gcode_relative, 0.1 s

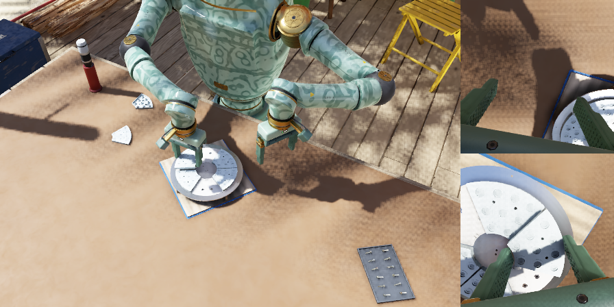R 534 113 61, 0 0 -100, 6 -100 0, 64. L 431 350 121, 0 0 -100, 87 -50 0, 96. Base. Camera 1157 626 976, -57 -34 -75, -51 86 0

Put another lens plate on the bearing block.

T1 G91 G1 X0.0 Y0.0 Z0.0 A0.0 B0.0 C0.0 S57.9
